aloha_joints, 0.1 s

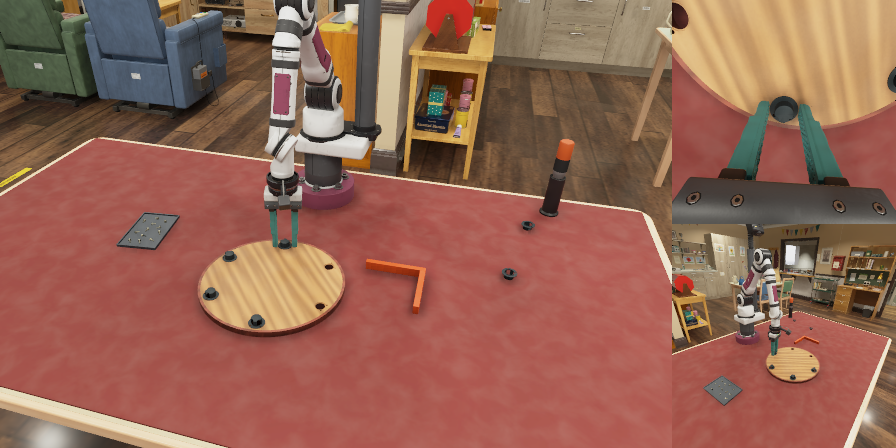R joints 1 31 134 -7 17 160, 281 -9 26, 0 -1 -100, 29 -96 1, 33. Camera 1225 368 724, -81 -22 -54, -27 96 1
[0.022, 0.543, 2.343, -0.119, 0.291, 2.800, 0.41]

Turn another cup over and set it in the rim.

[0.022, 0.535, 2.344, -0.120, 0.299, 2.797, 0.41]
